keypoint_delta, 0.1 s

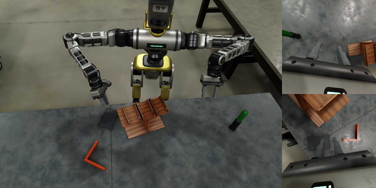R -177 913 644, 33 87 -36, -19 -31 -93, 26. L 394 817 645, -2 91 -42, -100 0 4, 50. Base. Camera 1880, 2 78 62, 100 -3 0

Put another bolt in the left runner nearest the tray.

R468555502541479498531486499 L500500500500500500500500500 B500500500
